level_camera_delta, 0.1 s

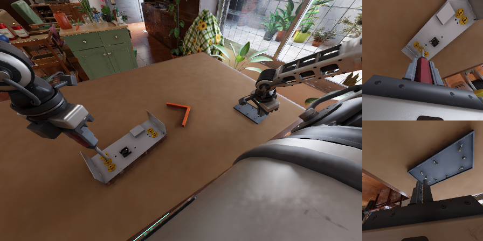R 388 426 404, 40 91 10, -26 1 96, 4. L -263 290 174, 0 100 0, 98 0 -18, 28. Base. Head -33 50. Camera 468, 0 77 64, 100 0 0

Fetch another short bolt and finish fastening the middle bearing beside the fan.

R500501500500501501503 L500501501500500500472 B500500500 E501500
